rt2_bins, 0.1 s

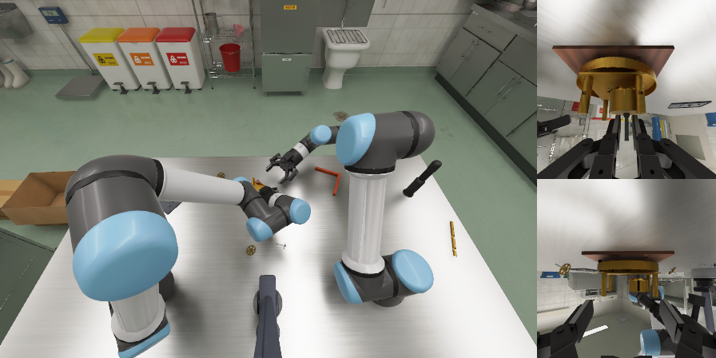R 508 -37 84, -57 75 -35, -80 -61 0, 85. L 388 37 104, 61 50 -61, -63 77 0, 16. Camera -86 -1 856, 60 -1 -80, -2 -100 0

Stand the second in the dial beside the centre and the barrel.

0 128 128 128 128 128 128 1 126 126 136 128 129 128 207
